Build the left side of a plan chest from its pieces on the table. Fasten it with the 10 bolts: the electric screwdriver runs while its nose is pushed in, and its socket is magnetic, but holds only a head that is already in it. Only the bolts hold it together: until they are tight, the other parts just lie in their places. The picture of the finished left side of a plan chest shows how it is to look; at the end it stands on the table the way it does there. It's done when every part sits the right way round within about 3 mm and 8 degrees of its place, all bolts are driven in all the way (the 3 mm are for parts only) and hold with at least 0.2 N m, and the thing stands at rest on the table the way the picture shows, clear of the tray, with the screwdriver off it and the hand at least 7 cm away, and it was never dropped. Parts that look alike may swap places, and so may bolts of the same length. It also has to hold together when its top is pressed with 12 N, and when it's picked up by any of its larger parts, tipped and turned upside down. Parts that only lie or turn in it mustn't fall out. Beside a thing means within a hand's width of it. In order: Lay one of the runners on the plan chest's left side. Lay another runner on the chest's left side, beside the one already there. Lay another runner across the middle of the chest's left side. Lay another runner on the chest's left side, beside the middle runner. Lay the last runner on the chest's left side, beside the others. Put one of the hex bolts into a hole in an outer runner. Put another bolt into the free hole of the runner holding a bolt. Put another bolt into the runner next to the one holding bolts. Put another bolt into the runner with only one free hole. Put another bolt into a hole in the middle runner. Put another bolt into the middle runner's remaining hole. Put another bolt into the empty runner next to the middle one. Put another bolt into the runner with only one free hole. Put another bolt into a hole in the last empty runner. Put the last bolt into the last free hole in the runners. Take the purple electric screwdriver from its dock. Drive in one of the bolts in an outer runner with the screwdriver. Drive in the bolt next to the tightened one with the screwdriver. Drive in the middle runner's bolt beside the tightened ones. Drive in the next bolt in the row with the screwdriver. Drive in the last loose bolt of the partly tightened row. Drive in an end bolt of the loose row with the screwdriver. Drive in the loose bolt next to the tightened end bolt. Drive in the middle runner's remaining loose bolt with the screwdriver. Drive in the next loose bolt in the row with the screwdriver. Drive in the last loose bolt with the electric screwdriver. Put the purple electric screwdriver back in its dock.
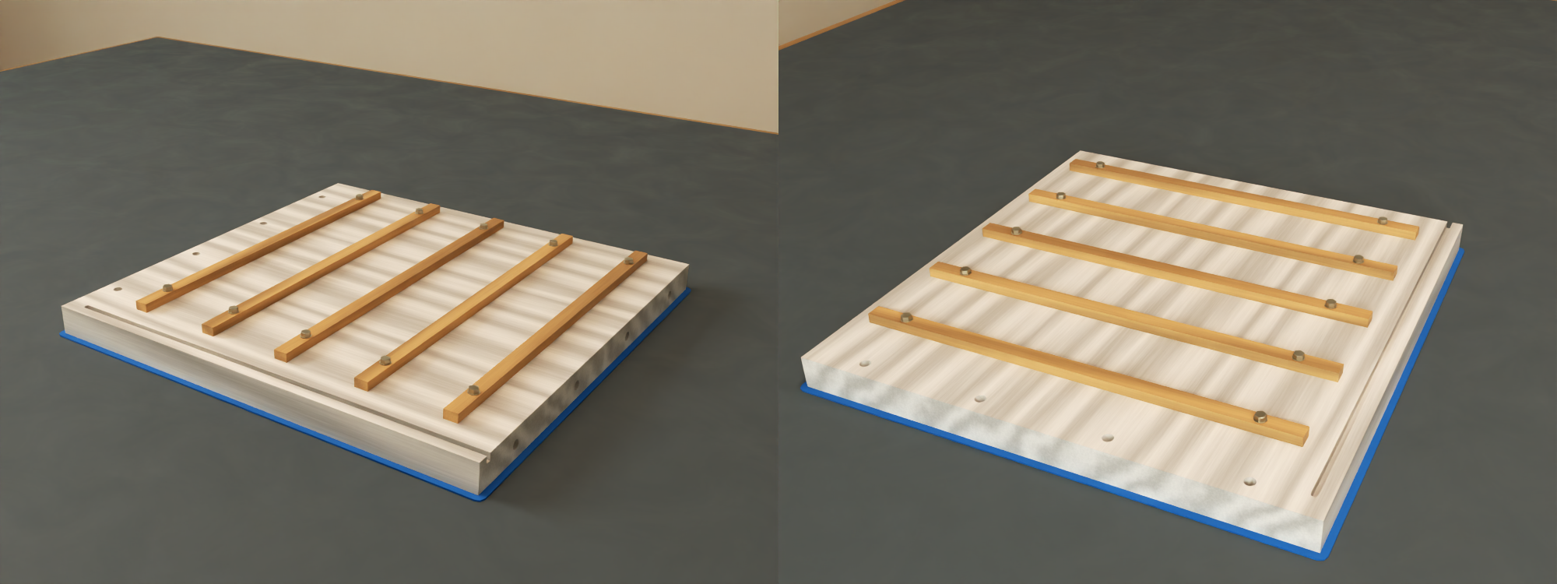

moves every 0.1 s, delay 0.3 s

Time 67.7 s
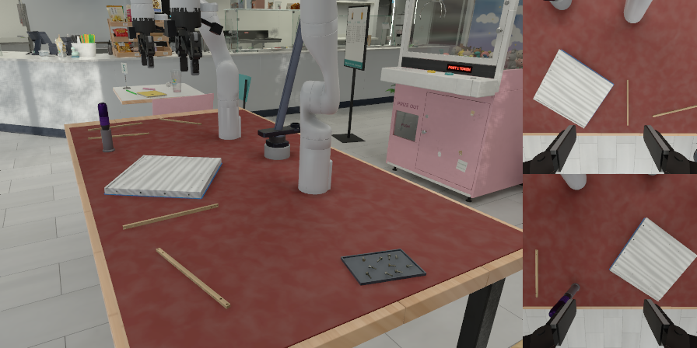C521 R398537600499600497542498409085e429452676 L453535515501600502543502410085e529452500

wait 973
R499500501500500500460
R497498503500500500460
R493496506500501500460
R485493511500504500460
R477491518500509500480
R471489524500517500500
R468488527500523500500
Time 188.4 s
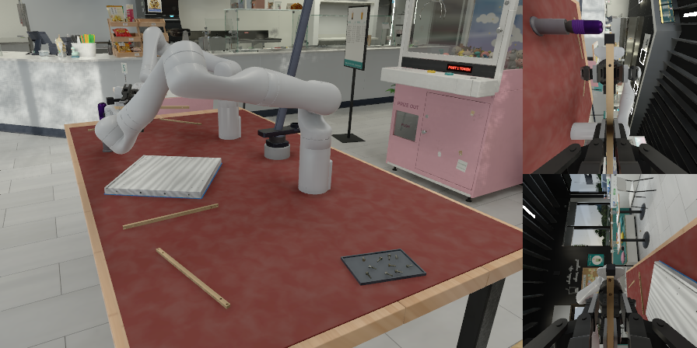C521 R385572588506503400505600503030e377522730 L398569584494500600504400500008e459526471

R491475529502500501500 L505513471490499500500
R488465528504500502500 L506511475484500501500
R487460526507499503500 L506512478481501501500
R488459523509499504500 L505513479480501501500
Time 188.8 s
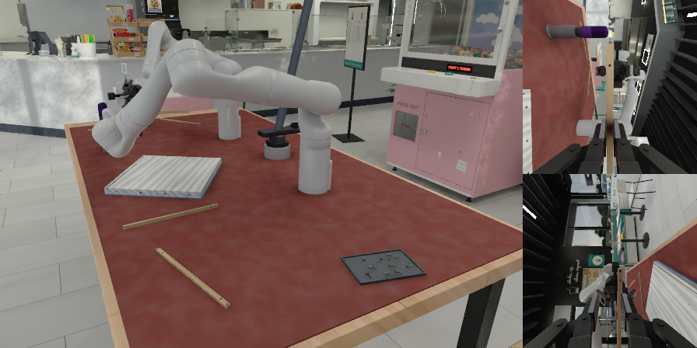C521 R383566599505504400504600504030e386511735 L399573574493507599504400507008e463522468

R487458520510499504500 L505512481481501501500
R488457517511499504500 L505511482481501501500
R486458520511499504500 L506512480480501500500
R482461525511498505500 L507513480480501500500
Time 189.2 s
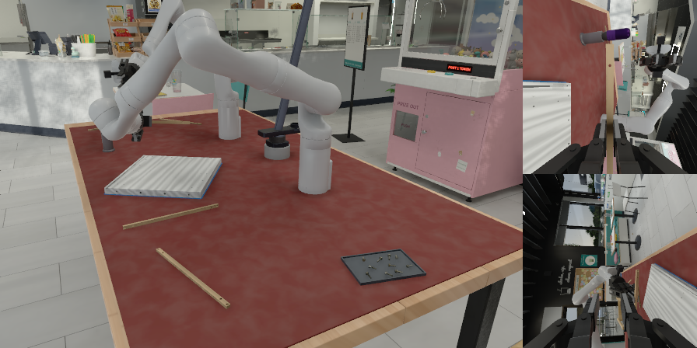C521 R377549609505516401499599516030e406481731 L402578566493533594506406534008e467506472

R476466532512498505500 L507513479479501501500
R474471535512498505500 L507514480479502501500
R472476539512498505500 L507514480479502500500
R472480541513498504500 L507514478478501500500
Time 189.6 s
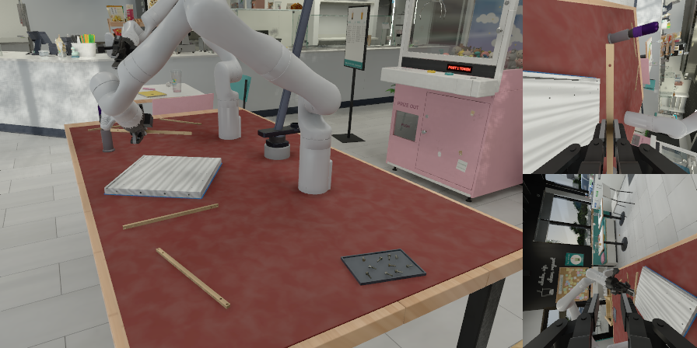C521 R370533620505534406493594533030e424463719 L405585557494559581507420559008e471492480

R471484542513497504500 L507514478478501500500
R469488544512497504500 L506513478479502500500
R468493544512497504500 L506514478479502500500
R468495542512497504500 L506514478478502500500
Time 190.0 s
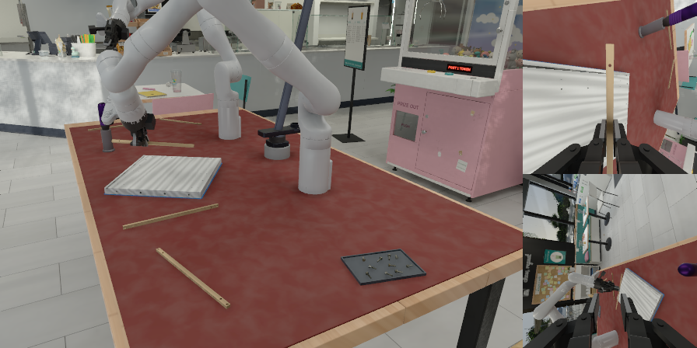C521 R358524638504551414486586550030e426461715 L408592548495580559509441581008e474480492

R466500540513497504500 L507515479478502500500
R463505541513497504500 L508515479478502499500
R464511540513497503500 L507516479479502499500
R467516539513497503500 L505517481479502499500
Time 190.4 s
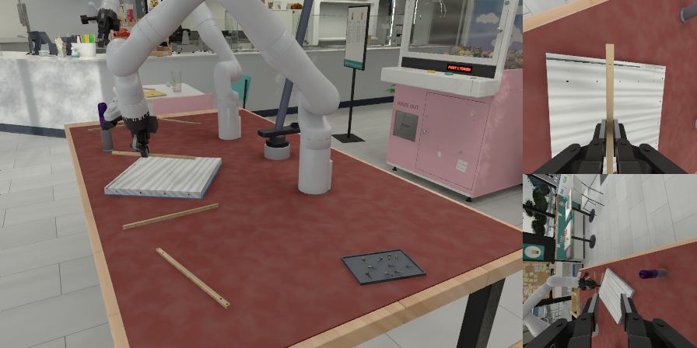C521 R344521658504566425479574564030e417466716 L410599538496595532512468594008e475474506

R470522537512496504500 L504520483482502500500
R472528537513496504500 L503524485488501500500
R475534535513496503500 L503523489493500499500
R478536531513496503500 L503516496
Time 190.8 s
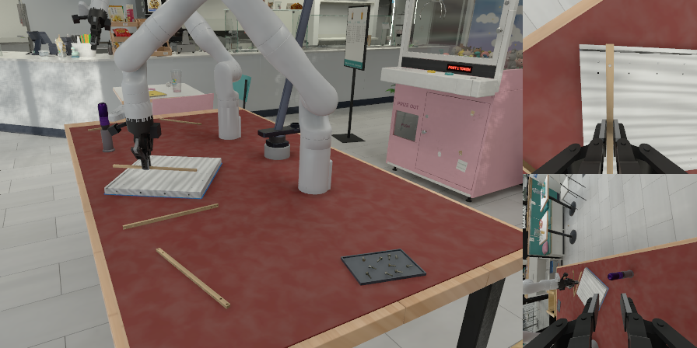C521 R332525673503577436474562574030e405473716 L413605530498600508514493599008e473472517

R480541528513496503500 L501508501
R482545524513496503500
R484549521513496502500e490510497
R486549518513496502500
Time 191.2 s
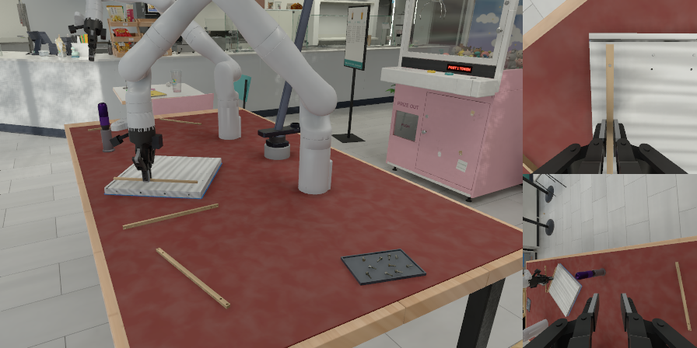C521 R321541690503589454466544583030e392483714 L414613526498600499514502599008e469475523

R486550515513496503500
R487551513513496503500
R487552514514496502500
R486552513514495502500
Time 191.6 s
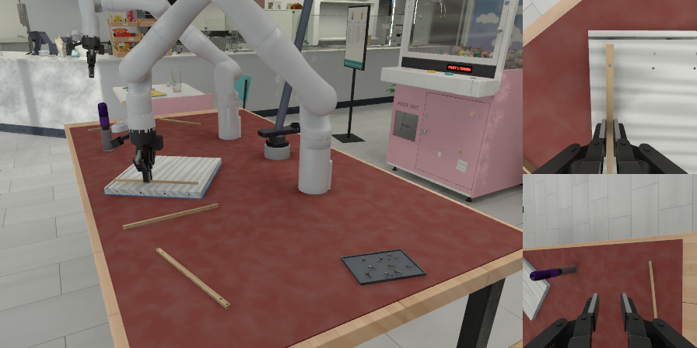C521 R314561698502596471460528587030e388487713 L414614526498600499514502599008e469475523

R487552514513495502500
R490553514512496502500
R492553513511496501500
R492551511509497501500
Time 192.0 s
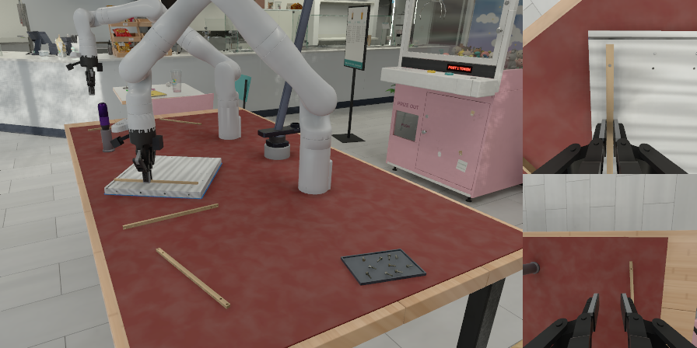C521 R309582705501599489454510588030e383492709 L414614526498600499514502599008e469475523

R493546510506498501500
R495541507
R497529503
R499518501
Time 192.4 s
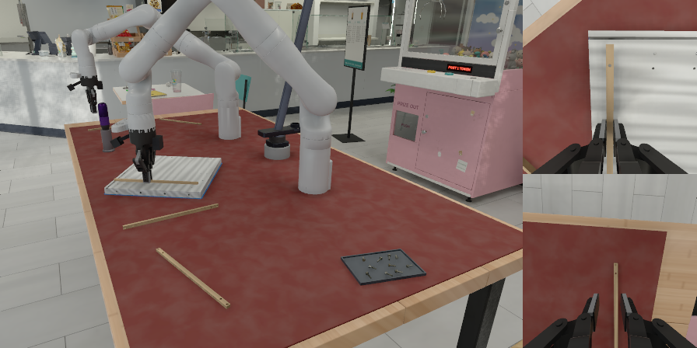C521 R306603711501600502451499587030e377499706 L414614526498600499514502599008e469475523

R500507501501500501500e500502503
hold
hold
hold
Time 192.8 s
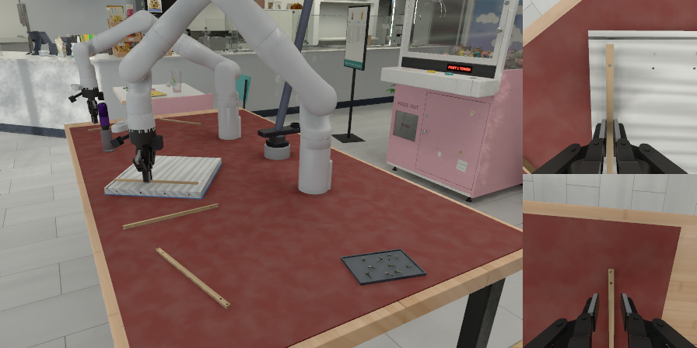C521 R305611712500600503450498587030e375503707 L414614526498600499514501599008e469475523

hold
hold
hold
hold
hold
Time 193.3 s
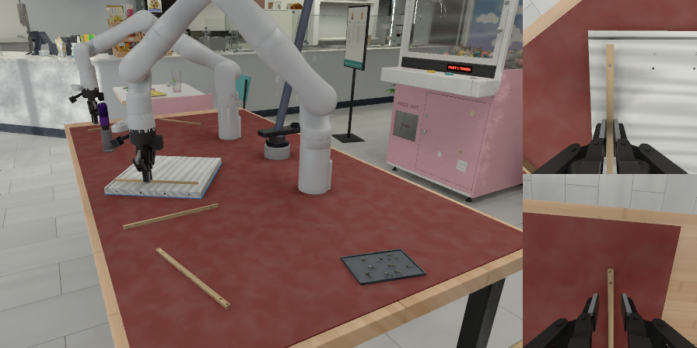C521 R305611712500600503450497587030e375503707 L414614526498600499514501599008e469475523

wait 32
R500501500
R499504500 L501501500
R498507500500499499500 L502502501
R498511500 L502504501
R499512499 L501505501
R500511500 L501505501
R500508500 L501504501
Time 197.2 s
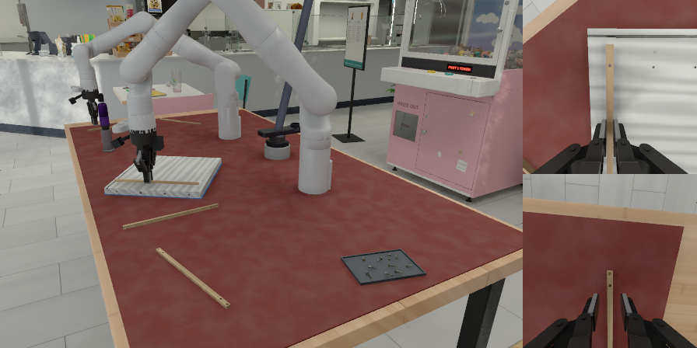C521 R304614712501600503450498586030e374506707 L414615526498600499514502599008e469475523

R499506500 L500504500
R500506500 L500503500
R500504500 L500502500
R500502500500500500470 L500502500
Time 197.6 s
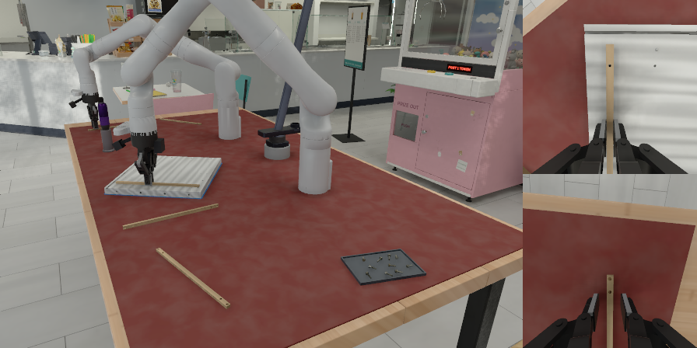C521 R304618712501600503450498586030e373508707 L414616527498600499514502599008e468476523

hold
R500501500
hold
hold
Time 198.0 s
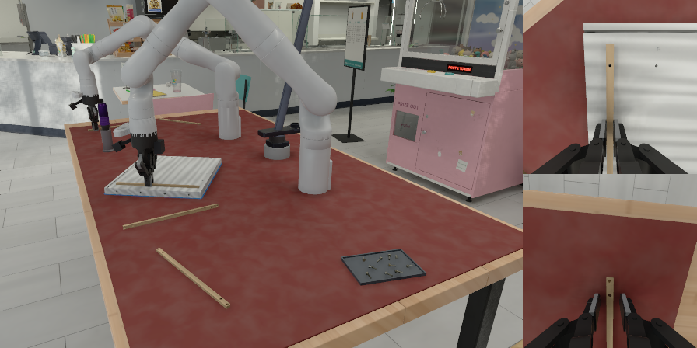C521 R304619712501600503450498586008e373508707 L414617527498600499514501599008e468476523

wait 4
Re498498490
hold
hold
hold
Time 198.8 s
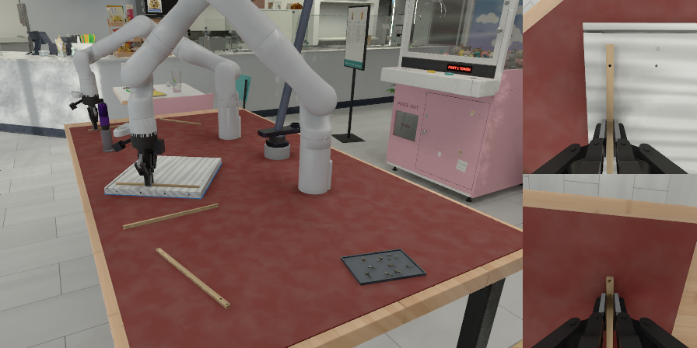C521 R304619712501600503450498586008e372508706 L414617527498600499514502599008e468476523

hold
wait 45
R500500499 L500501500500500500516
R501496499
R503489497 L500500499
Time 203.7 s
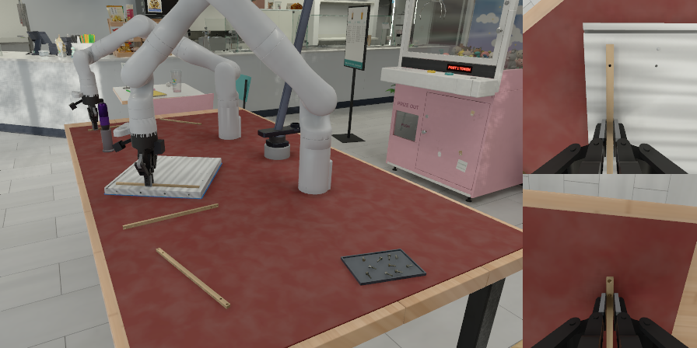C521 R304619712501600503450498586008e372507705 L414617527498600499514502599008e468476523

R505478494 L500495499500500500497
R511471489499502499500 L499488501501500500506
R522472481497508498500 L498476505502500501500
R530477476494514496500 L499472508504498502500
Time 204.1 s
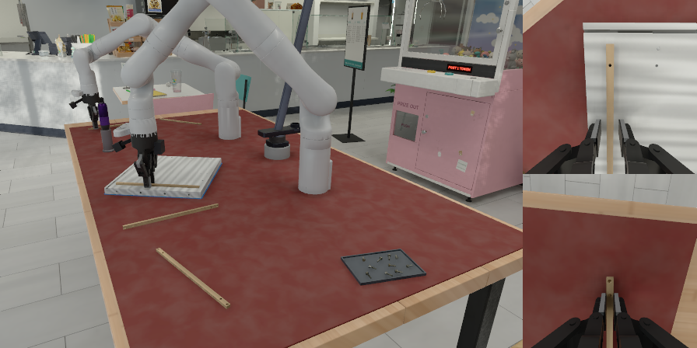C521 R305616711501600503450498586008e373506705 L414617526498600499514502599024e468476523

R531482475492519494500 L498474512510496505500
R530486476491523492500 L499479514515494507500
R529489475491524491500 L498481515518493508500
R529489475491524490500 L497482517520493508500
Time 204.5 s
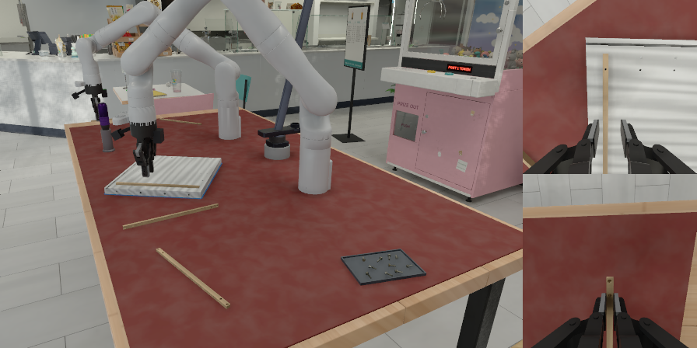C521 R315605702504600497463504593008e379494703 L414607529496600504512497599030e473472522

R530489475492524489500 L497483516520492508500
R530490474492524488500 L496483516520492507500
R530491473493523487500 L497483517521493507500
R529493474493522486500 L498485516521494506500
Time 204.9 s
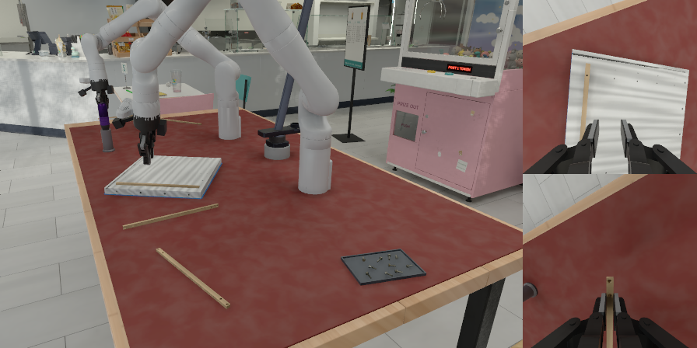C521 R330599688514597480503520598008e385486703 L412598537481593530503470595030e484467505

R530492473494522486500 L498485516521494506500
R530491473494522485500 L498484518522494506500
R529491473495521484500 L498484517522494505500
R529491474495521483500 L498484517522495505500e512538441
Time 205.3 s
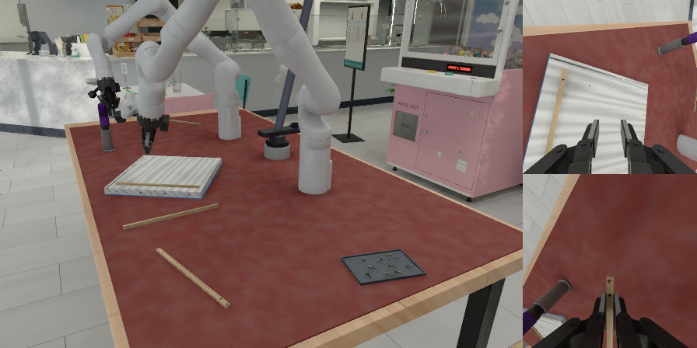C521 R343595675523590464540525588008e389482703 L411590545470579553498444583030e490471487

R530490473495520483500 L497484518522496505500
R530490474496519482500 L496484518523496504500
R529491475496519481500e504496502 L496484518523496504500
R529492474497518480500 L495484517522496504500
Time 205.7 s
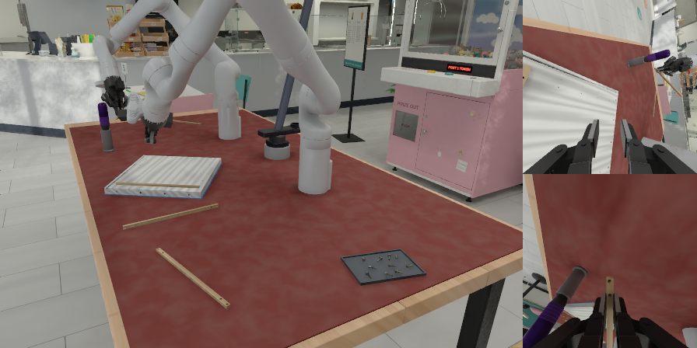C521 R355590662530581450570517569008e391479702 L410583552460558571497422562030e494485465

R529492475497518480500 L496485519522497504500
R530491475497517479500 L496487520522498504500
R530491477498516479500 L497488518522498503500
R530491476498515478500 L496489518520499503500
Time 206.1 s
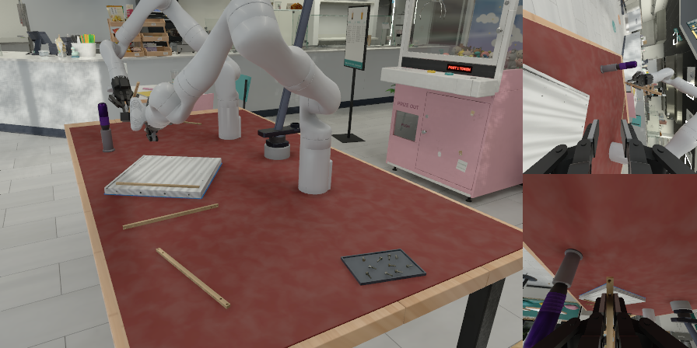C521 R367585650536569437588496547008e393477701 L408575560454531583499406535030e495510446

R530490476498514477500 L495492522515499502500
R529491476498513476500 L493496524510500501500
R528491475499512476500 L493498518
R528491474499511476500 L494500510
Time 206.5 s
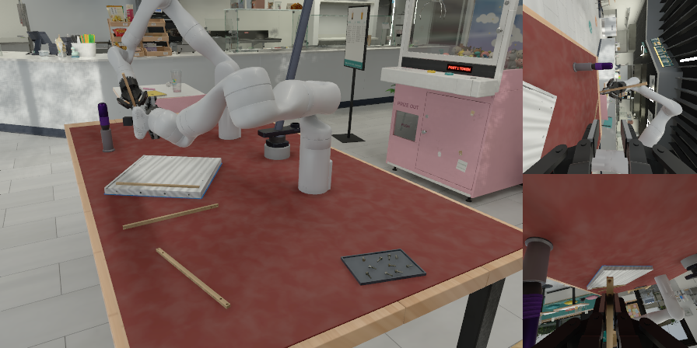C521 R378581640540554427591467526008e393477700 L406570567452506587502400508030e493542439

R529491474499511476500
R530492473500510475500e492507497
R531491473500509475500
R531490474500508474500
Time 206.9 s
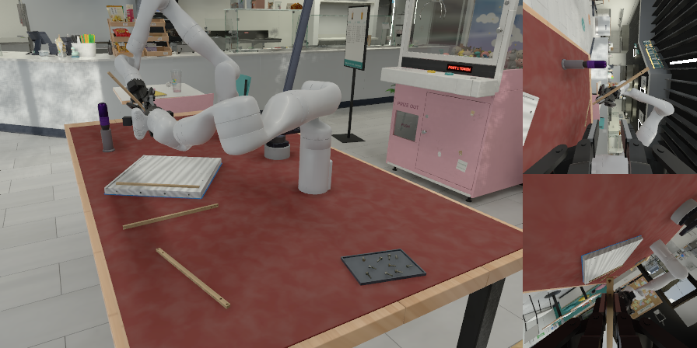C521 R388577629544538419577437511008e391478697 L404569573452502588503400504030e489549440

R530490475500507474500
R529491477500505474500
R528491477500504474500
R529491476500504474500
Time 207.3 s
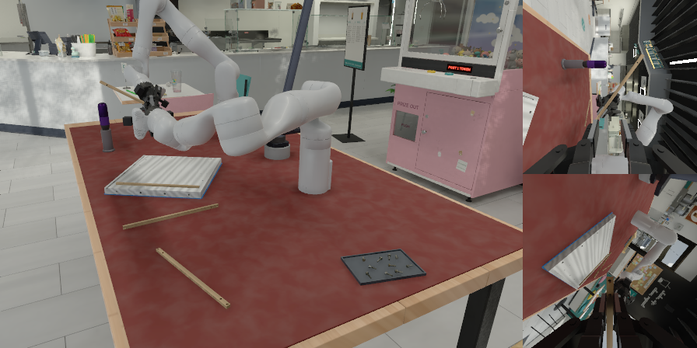C521 R399574617545522413548412503008e387482694 L404569573452502588503400504030e489550440

R530490474501503475500 L499500500
R530490473501502478500
R528492475500500484500
R523494481500500491500
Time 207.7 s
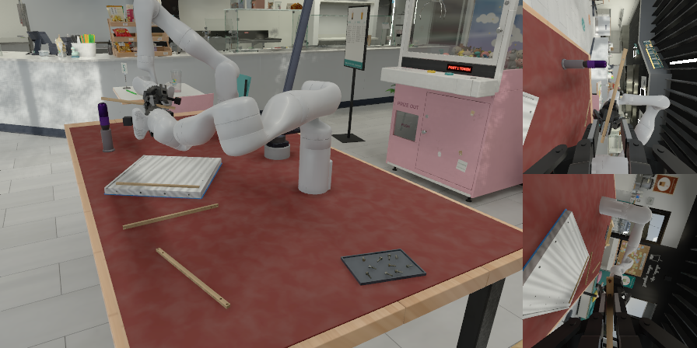C521 R409571609545507411516401501008e381487691 L404569573452502588503400504030e489550440

R516496488500500496500
R510498494
R504499498
hold
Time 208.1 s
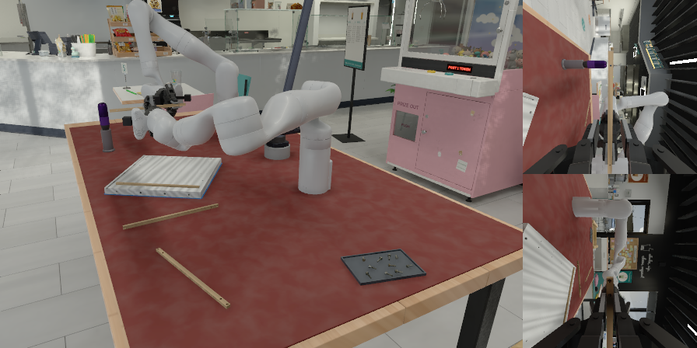C521 R420569598545498411495400500008e376494683 L403569573452502588503400504030e489549440

hold
hold
hold
hold
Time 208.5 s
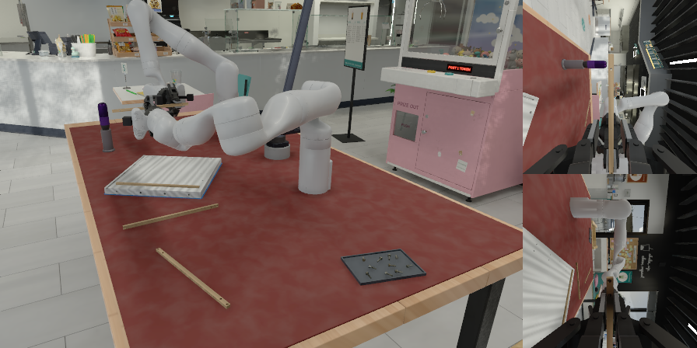C521 R421569598545498411495400500008e376493683 L403569573452502588503400504030e489549440

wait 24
L500500502501499500500
L500500504
L499500507500499501500
L497498509500498501500
L497499511501498500500
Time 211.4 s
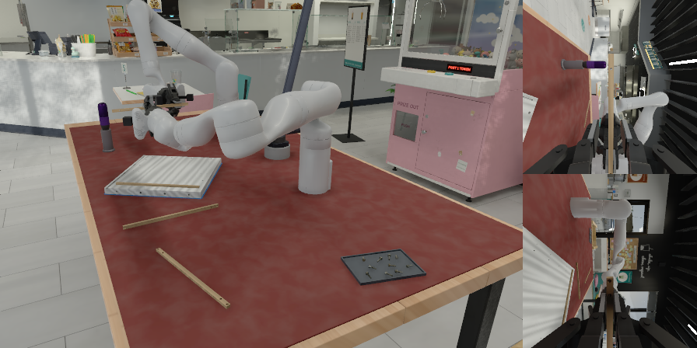C521 R421569598545498411495400500008e376493683 L403569574451501587503400503030e489552440

L497500510501498500500
L497500509
L496499507
L496499505
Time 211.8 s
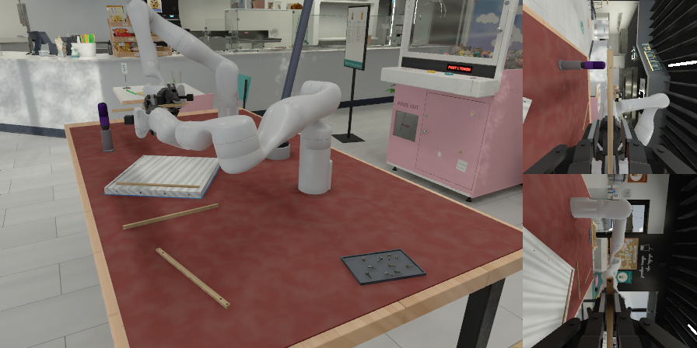C521 R421569598545498411495400500008e376493683 L402569578449500586503400503030e487562442

L497500504
L498500503
L498500502500500500470
L499500502
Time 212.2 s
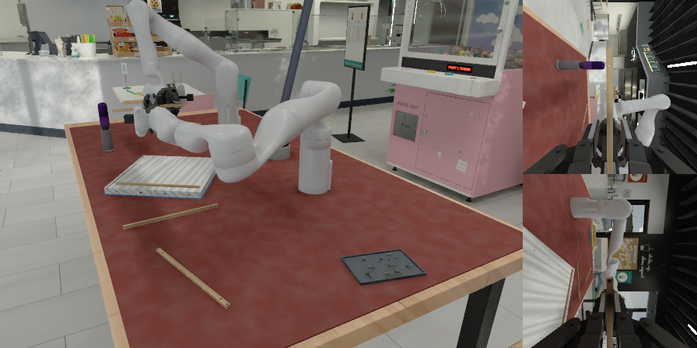C521 R421569598545498411495400500008e376493683 L401569580449500586504400502030e485565444

hold
hold
hold
R500500499
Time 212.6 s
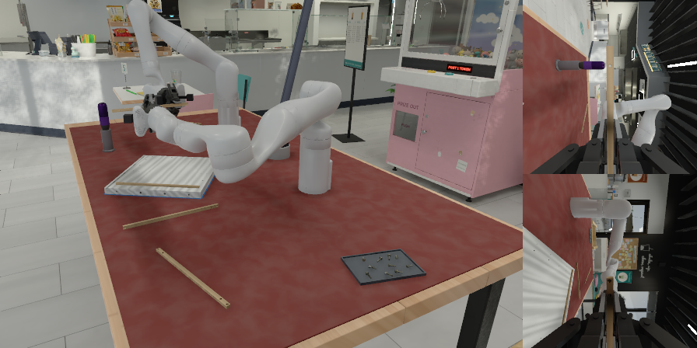C521 R421569598545498411495400500008e376493683 L400569581449500586504400502007e484566444

hold
hold
hold
hold
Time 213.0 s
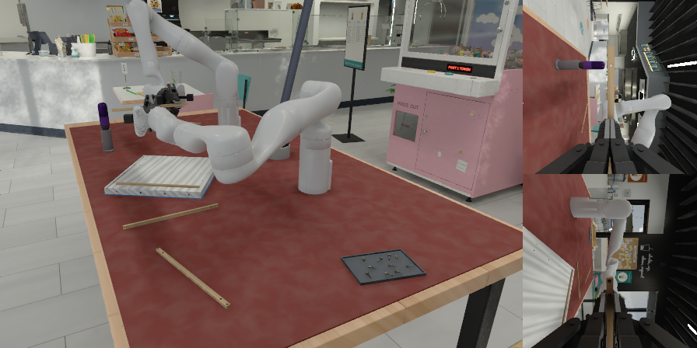C521 R421569598545498411495400500008e376493683 L400569581449500586504400502000e484566444

hold
hold
hold
hold
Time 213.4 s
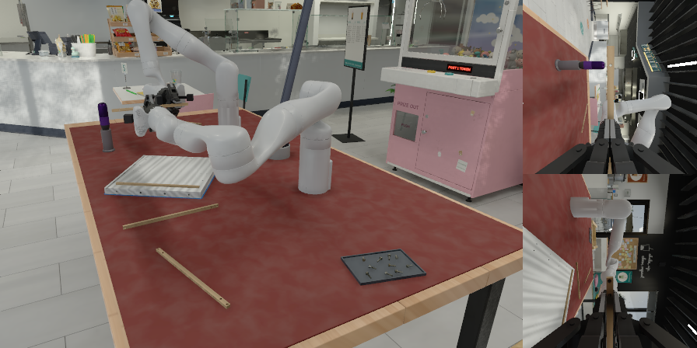C521 R421569598545498411495400500008e376493682 L400569581449500586504400502000e484566444

L500500500500500500524
hold
hold
L500499500499500500473
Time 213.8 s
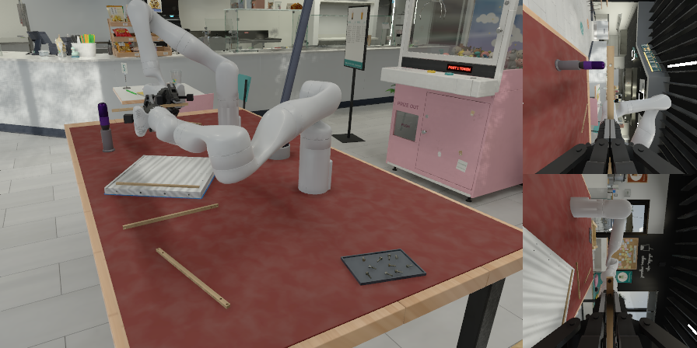C521 R421569598545498411495400500008e376493682 L400569581449500586504400502000e484565444

L500500500500500500500
hold
hold
hold
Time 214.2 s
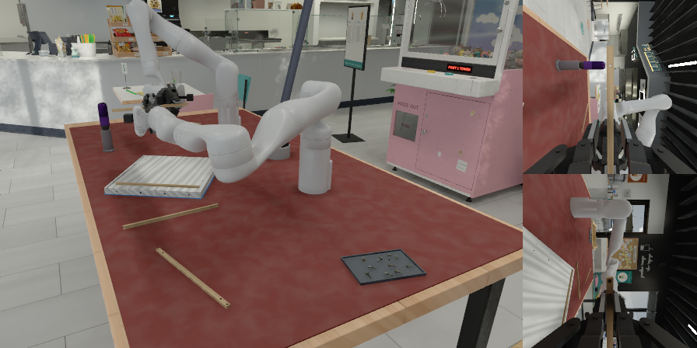C521 R421569598545498411495400500008e376493682 L400569581449501586504400503030e484565444

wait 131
L500500500500500500530
hold
hold
hold
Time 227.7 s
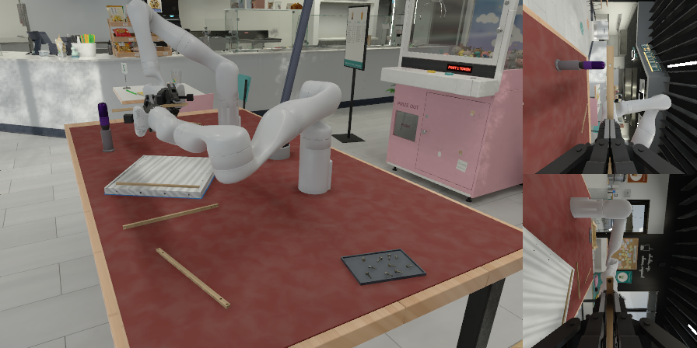C521 R421569598545498411495400500008e376493682 L400569581449500586504400503000e484565444

hold
hold
hold
L499500501500501500500
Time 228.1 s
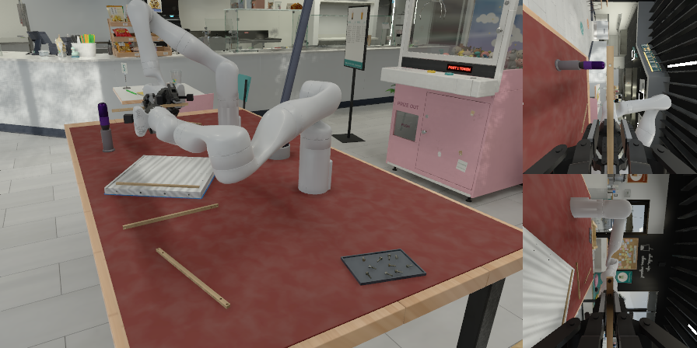C521 R421569598545498411495400500008e376493682 L400569581449500586504400503030e484565444

L499500502500502500500
L498499503499503500500
L497499503499503500500
L498499502500503500500
L499500501500502500470
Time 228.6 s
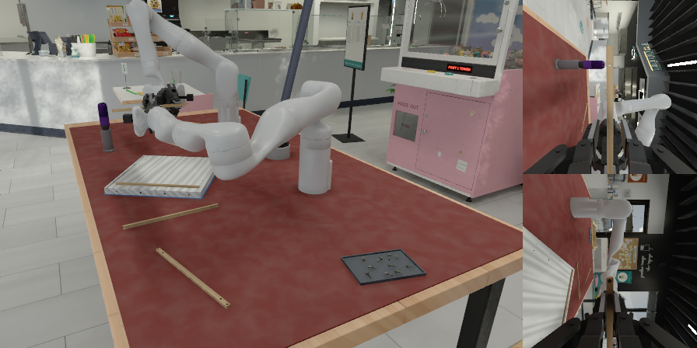C521 R421569598545498411495400500008e376493682 L400569582451500587503400502030e482560445

L499500500
hold
hold
hold
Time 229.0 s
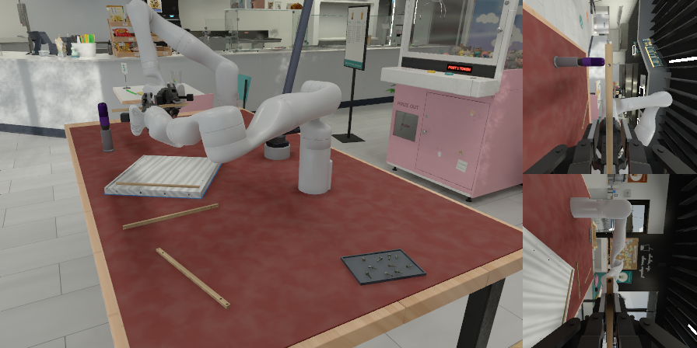C521 R421569598545498411495400500008e376493682 L399569582454501589504400503030e480554446

hold
hold
hold
hold
